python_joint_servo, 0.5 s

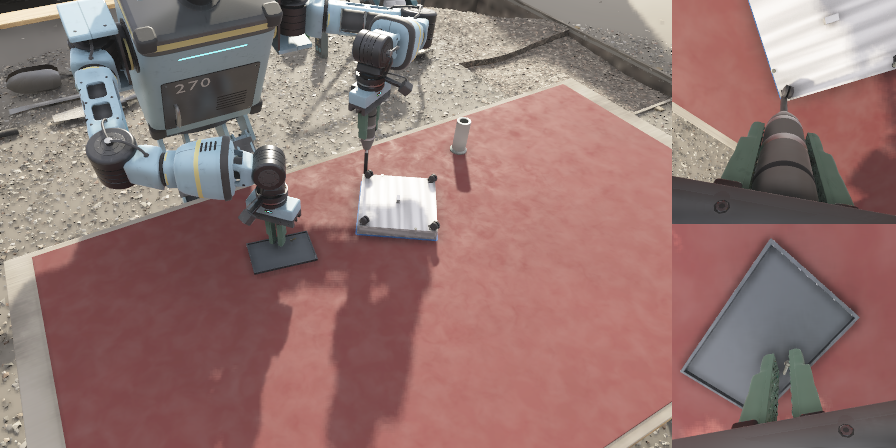R joints 107 12 -87 79 -103 88 115, 544 -20 27, 1 0 -100, -75 -66 -1, 12. L joints 110 60 -69 121 92 -103 86, 438 280 171, 1 -1 -100, 44 -90 1, 36. Torso joints 360. Base. Camera 1362 -310 909, -63 34 -70, 47 88 1
right.servo_j([1.860, 0.206, -1.513, 1.372, -1.805, 1.533, 2.015])
right.gripper.move(0.012)
left.servo_j([1.919, 1.043, -1.199, 2.107, 1.600, -1.795, 1.497])
left.gripper.move(0.036)
torso.move(0.360)
base.move(0.000, 0.000, 0.000)

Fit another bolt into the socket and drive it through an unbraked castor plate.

right.servo_j([1.865, 0.206, -1.511, 1.373, -1.804, 1.537, 2.017])
left.servo_j([1.823, 1.023, -1.088, 2.108, 1.566, -1.847, 1.496])
left.gripper.move(0.001)
torso.move(0.358)
